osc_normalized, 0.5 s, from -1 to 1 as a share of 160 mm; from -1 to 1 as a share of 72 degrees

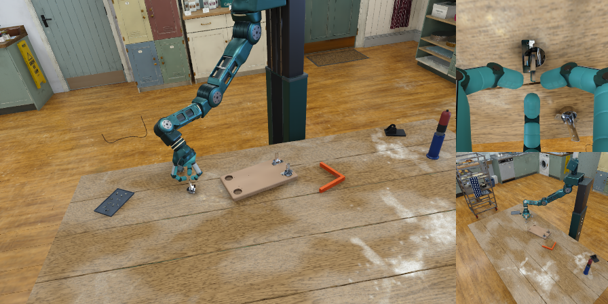R 531 289 69, 0 0 -100, 59 -81 0, 22, tips 0 -19 136, 17 10 136, -17 10 136. Base. Camera 703 1308 870, -27 -78 -56, -91 40 -11

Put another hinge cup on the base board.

[-0.006, -0.007, -0.137, 0.005, -0.003, 0.000, 0.70, 0.000, 0.000, 0.000, 0.000, 0.000, 0.000, 0.000, 0.000, 0.000, 0.000, 0.000, 0.000]
